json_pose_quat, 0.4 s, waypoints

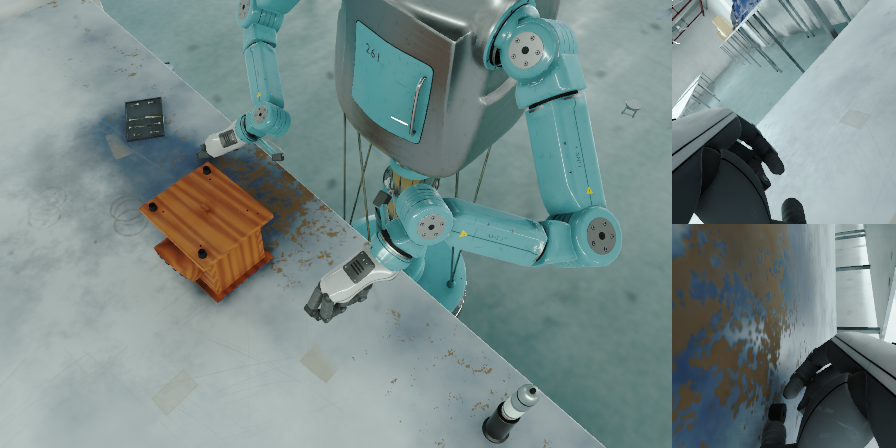R 348 -354 5, -14 -65 -75, 97 -25 4, 15, tips 17 26 106, 17 68 108, 6 44 74. L 513 271 237, 16 -3 -99, -97 17 -16, 15, tips 17 -26 106, 18 -68 108, 6 -44 74. Base. Camera 802 579 1042, -40 -44 -80, -74 67 1
{"right": {"position": [0.348, -0.354, 0.005], "rotation": [0.231, 0.745, 0.566, -0.268], "gripper": 0.015, "thumb": [0.017, 0.026, 0.106], "index": [0.017, 0.068, 0.108], "middle": [0.006, 0.044, 0.074]}, "left": {"position": [0.513, 0.271, 0.237], "rotation": [0.052, -0.643, 0.761, -0.061], "gripper": 0.015, "thumb": [0.017, -0.026, 0.106], "index": [0.018, -0.068, 0.108], "middle": [0.006, -0.044, 0.074]}, "base": [0.000, 0.000, 0.000]}

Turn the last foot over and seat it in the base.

{"right": {"position": [0.347, -0.359, -0.001], "rotation": [0.231, 0.745, 0.566, -0.267], "gripper": 0.013, "index": [0.017, 0.067, 0.107]}, "left": {"gripper": 0.016}}
